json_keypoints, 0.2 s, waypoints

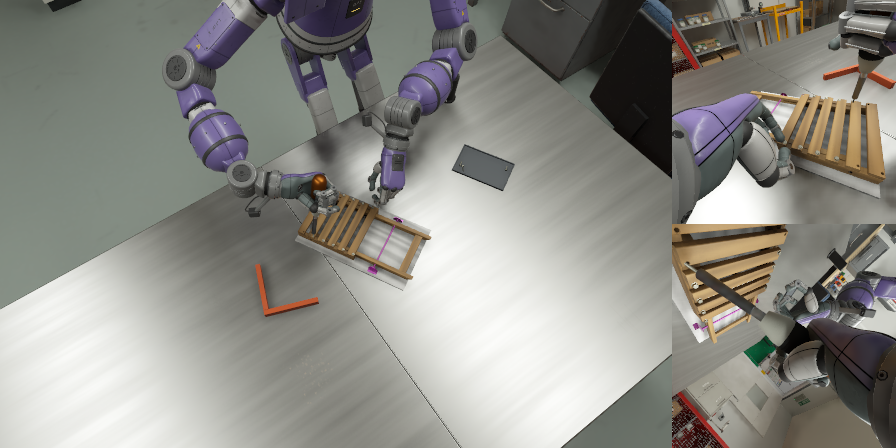R 469 -337 183, 97 26 3, -24 92 -30, 0, tips 35 65 102, 20 37 70, 5 35 69, -9 32 64. L 421 -204 57, -14 -40 -91, -94 34 0, 3, tips 18 -34 107, 18 -60 108, 7 -44 74, -10 -40 66. Base. Camera 899 -590 1100, -39 22 -89, 55 84 -3
{"right": {"points": [353.1, -368.1, 178.7, 471.3, -346.4, 185.9, 466.6, -327.9, 179.8], "thumb": [35.4, 65.1, 102.2], "index": [19.5, 36.6, 69.8], "middle": [5.1, 35.4, 69.5], "ring": [-9.1, 31.9, 63.6]}, "left": {"points": [438.3, -156.2, 165.8, 410.5, -199.9, 57.0, 432.1, -207.8, 57.0], "thumb": [17.5, -34.1, 106.6], "index": [18.0, -60.5, 107.7], "middle": [6.6, -43.8, 74.1], "ring": [-10.1, -39.8, 65.7]}, "base": [0.0, 0.0, 0.000]}

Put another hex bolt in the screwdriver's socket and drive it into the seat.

{"right": {"points": [355.1, -372.1, 180.2, 473.5, -350.7, 185.2, 468.7, -332.0, 180.0], "thumb": [33.5, 70.7, 98.9], "index": [21.0, 45.6, 54.7], "middle": [6.2, 45.3, 56.5], "ring": [-10.8, 43.9, 53.5]}, "left": {"points": [438.4, -155.8, 166.4, 411.1, -200.1, 57.7, 431.7, -207.6, 57.8], "thumb": [17.6, -35.1, 105.7], "index": [17.9, -60.3, 107.6], "middle": [6.5, -43.5, 73.8], "ring": [-10.1, -40.0, 64.7]}, "base": [0.2, -0.1, 0.001]}
